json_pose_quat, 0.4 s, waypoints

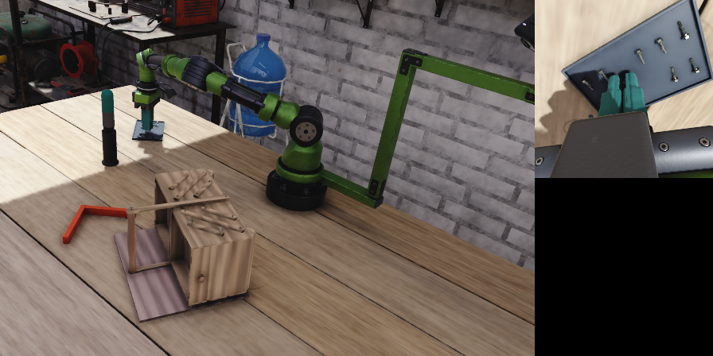R 71 -563 28, 1 0 -100, -88 -47 -1, 6. Camera 1016 626 708, -71 -51 -49, -63 77 12
{"arm": {"position": [0.071, -0.563, 0.028], "rotation": [0.001, -0.858, 0.514, -0.003], "gripper": 0.006}}

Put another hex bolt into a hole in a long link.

{"arm": {"position": [0.065, -0.552, 0.028], "rotation": [0.002, -0.778, 0.629, -0.003], "gripper": 0.000}}
